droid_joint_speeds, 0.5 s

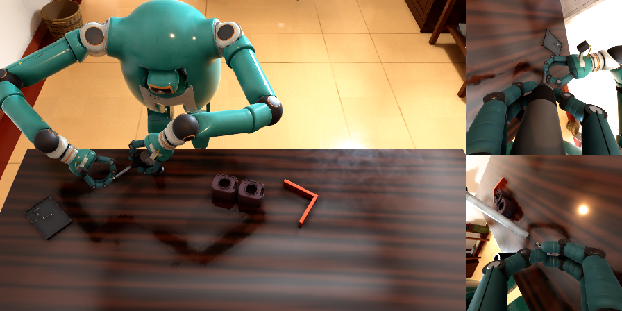R joints 70 74 -54 104 -65 52 -92, 498 -143 883, 7 70 -71, 59 -60 -53, 0, tips 0 -5 128, 12 5 130, -12 4 130. L joints 90 45 -47 93 -77 71 -50, 513 -38 997, -5 -69 -72, -34 -67 66, 24, tips 0 21 145, 12 -20 146, -12 -22 146. Torso joints 426. Base. Camera 1255 255 1935, -64 0 -77, -1 100 1

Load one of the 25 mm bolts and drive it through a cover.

[0.02, -0.01, 0.00, 0.01, -0.01, 0.00, 0.04, 1.00, 0.000, 0.000, 0.000, 0.000, 0.000, 0.000, 0.000, 0.000, 0.000, 0.00, 0.00, 0.00, 0.00, 0.00, 0.00, 0.00, 0.93, 0.000, 0.000, 0.000, 0.000, 0.000, 0.000, 0.000, 0.000, 0.000, 0.000, 0.000, 0.000, 0.000]
